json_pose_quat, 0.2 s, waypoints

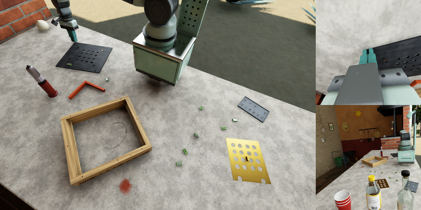R 22 -658 30, 12 3 -99, -21 98 0, 6. Camera 604 231 644, -51 -19 -84, -44 89 6
{"arm": {"position": [0.022, -0.658, 0.030], "rotation": [0.061, -0.104, 0.993, 0.007], "gripper": 0.006}}

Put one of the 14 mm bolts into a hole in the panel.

{"arm": {"position": [0.024, -0.657, 0.027], "gripper": 0.000}}
